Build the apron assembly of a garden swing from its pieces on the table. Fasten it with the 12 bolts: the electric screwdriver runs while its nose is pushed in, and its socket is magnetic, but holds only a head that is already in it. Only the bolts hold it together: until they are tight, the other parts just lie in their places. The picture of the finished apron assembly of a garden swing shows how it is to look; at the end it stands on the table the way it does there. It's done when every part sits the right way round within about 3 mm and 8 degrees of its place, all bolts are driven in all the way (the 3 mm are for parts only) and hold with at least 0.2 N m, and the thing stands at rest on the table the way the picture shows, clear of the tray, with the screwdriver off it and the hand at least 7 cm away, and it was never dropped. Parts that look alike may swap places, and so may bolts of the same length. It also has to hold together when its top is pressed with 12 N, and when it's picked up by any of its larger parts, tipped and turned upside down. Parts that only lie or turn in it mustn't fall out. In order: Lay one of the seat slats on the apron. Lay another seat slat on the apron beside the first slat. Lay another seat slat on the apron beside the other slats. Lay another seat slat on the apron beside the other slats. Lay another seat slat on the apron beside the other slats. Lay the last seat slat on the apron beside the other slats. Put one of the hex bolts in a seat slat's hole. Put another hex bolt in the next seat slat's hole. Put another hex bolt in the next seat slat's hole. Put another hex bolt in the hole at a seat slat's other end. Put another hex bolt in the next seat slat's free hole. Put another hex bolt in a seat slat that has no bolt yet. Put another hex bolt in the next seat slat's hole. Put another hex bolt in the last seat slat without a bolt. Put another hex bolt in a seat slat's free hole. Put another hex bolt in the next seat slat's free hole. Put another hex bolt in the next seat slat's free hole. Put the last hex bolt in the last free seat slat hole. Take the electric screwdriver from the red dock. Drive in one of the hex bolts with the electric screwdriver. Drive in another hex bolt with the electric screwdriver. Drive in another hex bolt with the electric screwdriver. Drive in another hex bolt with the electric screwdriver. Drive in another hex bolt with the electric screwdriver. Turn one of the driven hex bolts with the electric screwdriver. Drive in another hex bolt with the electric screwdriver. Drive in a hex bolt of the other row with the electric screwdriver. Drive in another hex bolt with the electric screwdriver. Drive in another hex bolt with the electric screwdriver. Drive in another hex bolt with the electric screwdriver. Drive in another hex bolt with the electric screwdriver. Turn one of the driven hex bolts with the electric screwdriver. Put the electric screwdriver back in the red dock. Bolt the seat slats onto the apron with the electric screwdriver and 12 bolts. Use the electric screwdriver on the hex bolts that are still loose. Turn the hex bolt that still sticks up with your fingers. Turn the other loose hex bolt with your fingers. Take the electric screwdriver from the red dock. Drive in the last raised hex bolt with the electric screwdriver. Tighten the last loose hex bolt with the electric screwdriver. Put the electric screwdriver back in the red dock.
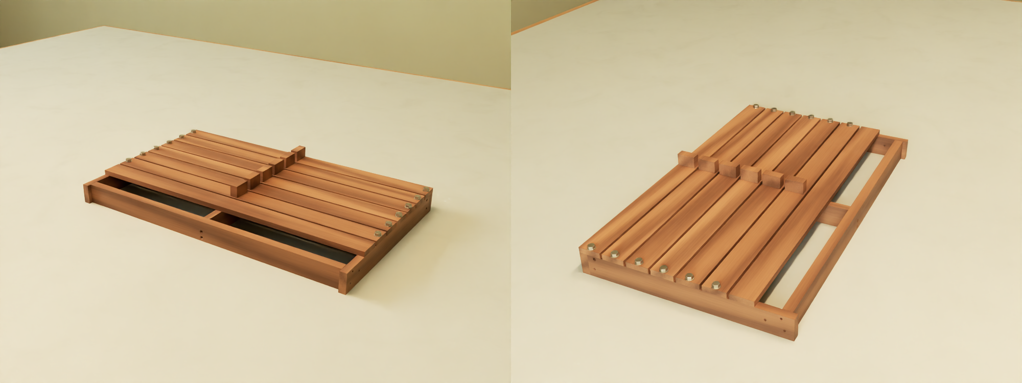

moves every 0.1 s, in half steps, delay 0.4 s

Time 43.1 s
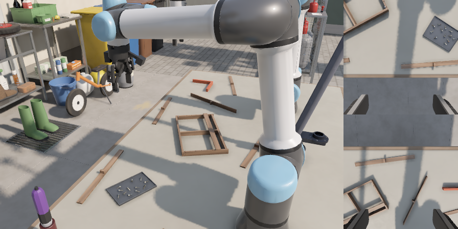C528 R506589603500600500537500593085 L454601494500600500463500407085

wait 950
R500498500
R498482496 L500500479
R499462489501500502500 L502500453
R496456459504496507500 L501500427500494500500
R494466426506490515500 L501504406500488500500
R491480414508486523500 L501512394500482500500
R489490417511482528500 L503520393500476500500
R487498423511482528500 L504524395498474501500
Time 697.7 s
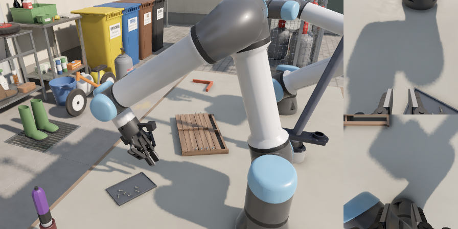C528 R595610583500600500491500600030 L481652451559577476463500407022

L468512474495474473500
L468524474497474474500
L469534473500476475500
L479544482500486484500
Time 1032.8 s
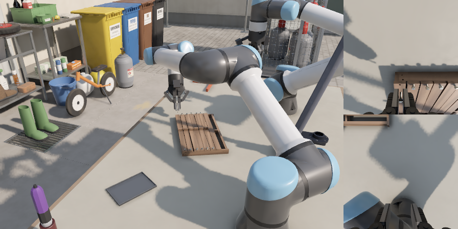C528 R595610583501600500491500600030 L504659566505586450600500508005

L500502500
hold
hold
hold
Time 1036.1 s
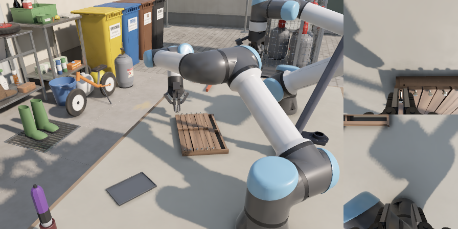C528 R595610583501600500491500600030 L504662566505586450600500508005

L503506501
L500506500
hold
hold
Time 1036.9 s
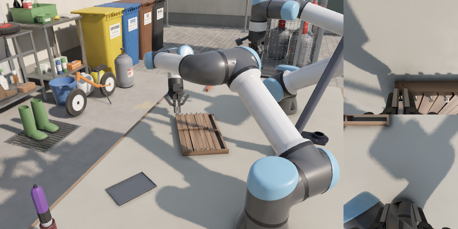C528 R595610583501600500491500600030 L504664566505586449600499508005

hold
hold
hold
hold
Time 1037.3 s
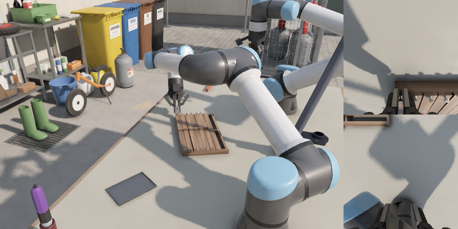C528 R595610583501600500491500600030 L504664566505586449600499508005

hold
hold
L498502501500500500514
L498502501500500500504
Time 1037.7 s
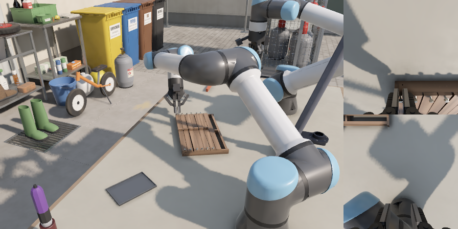C528 R595610583501600500491500600030 L504664566505586450600499508005

hold
hold
hold
hold
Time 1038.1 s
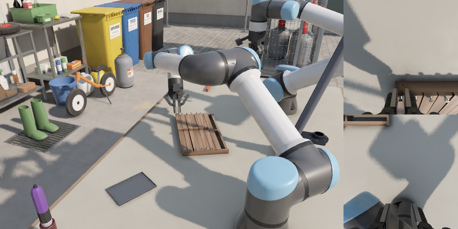C528 R595610583501600500491500600030 L504664566505586449600499508016

hold
hold
hold
hold
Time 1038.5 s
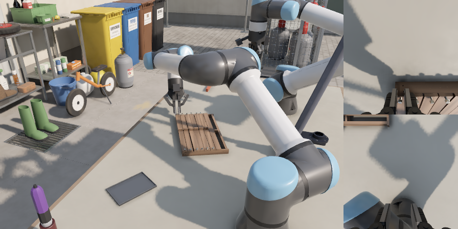C528 R595610583501600500491500600030 L504664566505586449600499508010

hold
hold
hold
hold
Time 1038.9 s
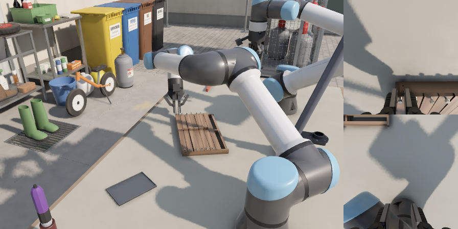C528 R595610583501600500491500600030 L504664566505586450600499508010

hold
hold
hold
hold
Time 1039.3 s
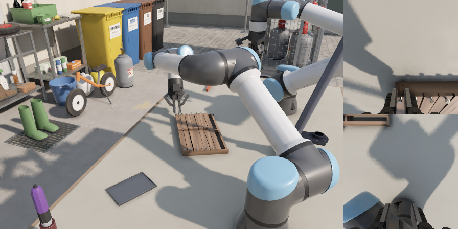C528 R595610583501600500491500600030 L504664566505586450600499508010

hold
hold
hold
hold
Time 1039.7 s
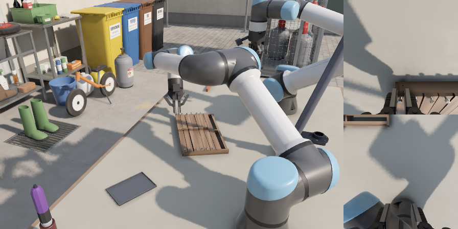C528 R595610583501600500491500600030 L504664566505586450600499508010

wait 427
R498488501 L501488497
R495466503 L499466494
R482452512499498503500 L489448481
R456454528500494504500 L472444454502504499500
R436474528499490507500 L462446430504508500500
R422504504499486510500 L460452415504510500500
R417526477498484513500 L461458407506514499500
R420540455498484513500 L457462405509518500500
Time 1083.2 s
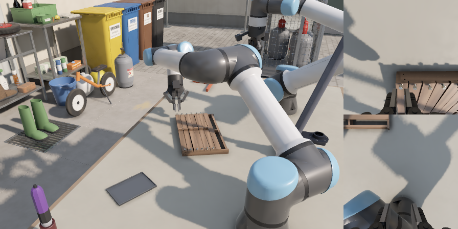C528 R592603585499600500490500600030 L502656563505586450600499508010

R427544442497484515480 L458464407509520500500
R432548435497482515500 L455466406509520500500
R436550430497482515500 L454466407511520499500
R441554425495482516500 L454464411510520497500
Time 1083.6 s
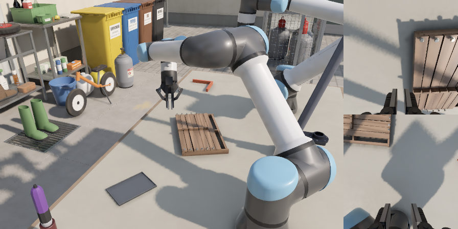C528 R576604584493600498480501598030 L493646544501588453600498499010

R446556422495482516500 L453466414508520498540
R453554423495482516500 L453470414508520498500
R458556418493482515500 L451468411508520498500
R461556412493484515500 L452470412508520498500
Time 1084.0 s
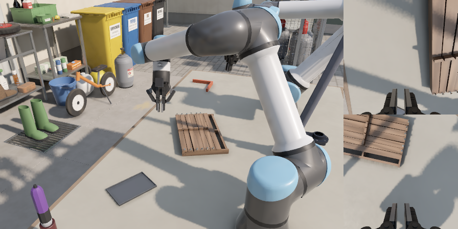C528 R561614570484599494467501595010 L483639524496592461599498484010

R465556407493484515500 L452472412507520496500
R474556407492482514500 L455470413507520496500
R480558409490482515500 L456468412507520496500
R481562410490482515500 L456468412507520496500
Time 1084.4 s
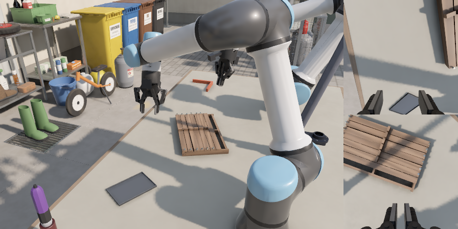C528 R551626553476596488455500589010 L473632505492594468595497469050

R483562416491484512500 L455472410506520494500
R488566420493488508500 L453476405506520494500
R494560439495492507500 L454478404506520494500
R498556467 L456474403506520494500
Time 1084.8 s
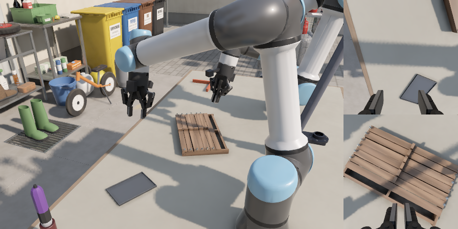C528 R545638534470593480444500583010 L463626486491596475589496454050

R499540489 L457474405506520494500
R501520497 L455478410505520493500
L455480413505518493500
L455478413503518494500
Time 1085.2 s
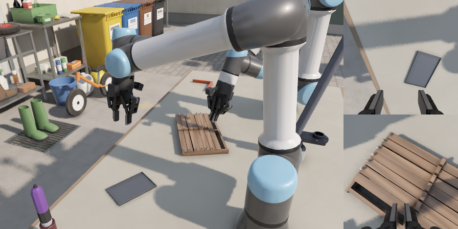C528 R542652519467591474438499578010 L453620465492598482580495441050

L455476410503520494500
L456478408505520493500
L455480406504520491500
L455480406502520492500
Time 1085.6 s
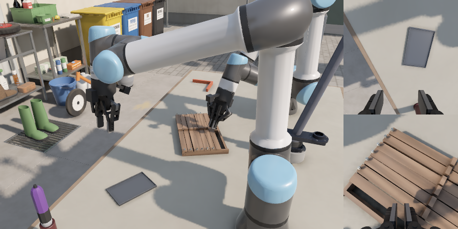C528 R542655518466590474438500578010 L443615445495599488570495429050

L455482406502520492500
L458480407502520492500
L459482408502518492500
L454488407502516492500
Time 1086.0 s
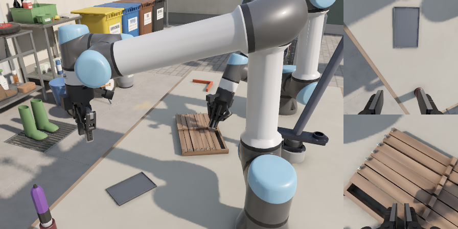C528 R542655518466590473438500578010 L433610425499600492558494419050

L454498409502514495500
L458504411500510496500
L469514430
L480532459
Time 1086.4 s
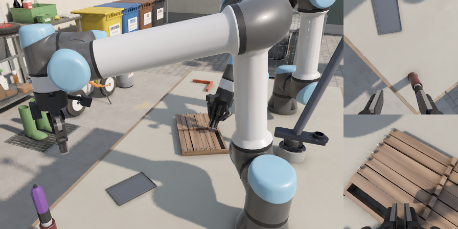C528 R542655518466590473438500578010 L424606405504600494545493411050

L490532485
L498520496
hold
hold
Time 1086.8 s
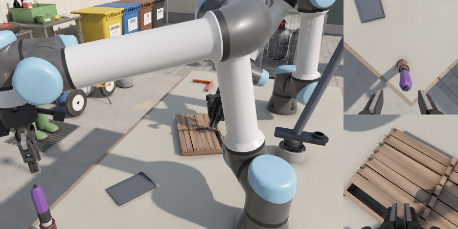C528 R542655518466590473438500578010 L416608388507600495540493409050

hold
hold
hold
hold
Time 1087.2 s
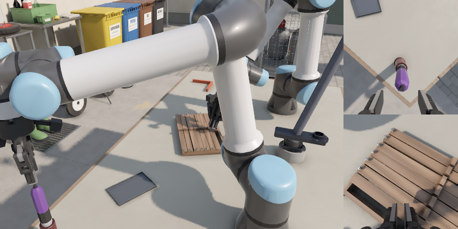C528 R542655518466590473438500578010 L415612387506600495540492409050

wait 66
L500502500500502500500
L501518497500508500500
L500536496500512500500
L502544495500512500500
L503540496500512500500
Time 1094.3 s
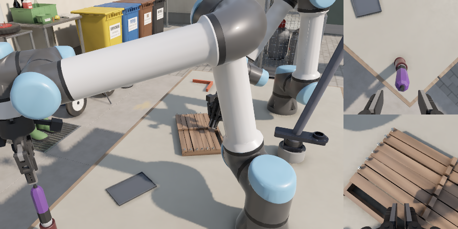C528 R542655518466590473438500578010 L415612387506600494539492408050

L503538496500510500500
L500536496500510500500
L501532497500510500500
L501528497501510502500
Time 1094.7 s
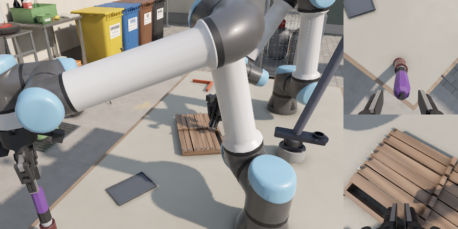C528 R542655518466590473438500578010 L416620386506600494531492405050

L501526497501508502500
L501522497500506500500
L502518499
L502512499498502501460
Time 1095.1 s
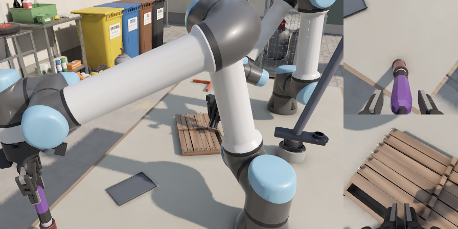C528 R542655518466590473438500578010 L416628385505600494524493403050

L500506500498502501460
L500500500500500500460
L500502500502500499490
L500502500500500500490
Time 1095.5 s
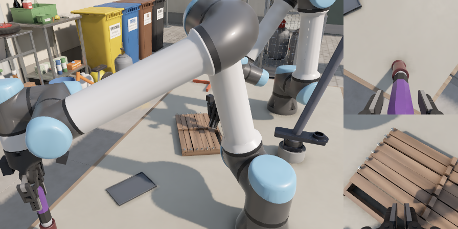C528 R542655518466590473438500578010 L416632385505600493521492402042

L500502500500500500490
hold
hold
hold
